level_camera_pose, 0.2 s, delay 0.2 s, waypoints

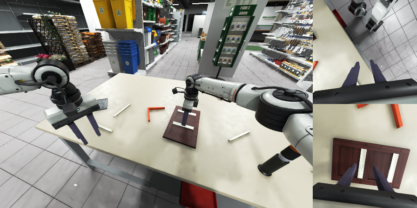R 177 475 457, 0 100 -1, 39 1 92, 61. L -260 360 253, 0 100 -1, -66 -1 -75, 40. Base. Head 2 38. Camera 526, 0 61 79, 100 0 0
R544619364500600499539501592061 L435590313500600499434499425040 B500500500 E500500

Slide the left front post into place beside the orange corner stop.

R544622365500600500539500592061 L429602319500600500446500416040
